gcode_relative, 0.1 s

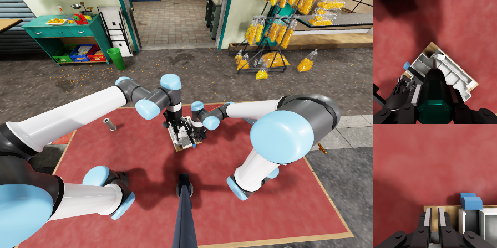R 318 -125 43, -28 -9 -96, -31 95 0, 9. L 303 30 271, -3 0 -100, 50 87 -1, 33. Camera -89 -5 852, 56 -4 -83, -6 -100 0

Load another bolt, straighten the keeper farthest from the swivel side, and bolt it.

T1 G91 G1 X0.8 Y-1.6 Z16.8 A0.0 B0.0 C0.5 S9.4
T2 G91 G1 X0.0 Y0.0 Z0.0 A0.0 B0.0 C0.0 S0.3
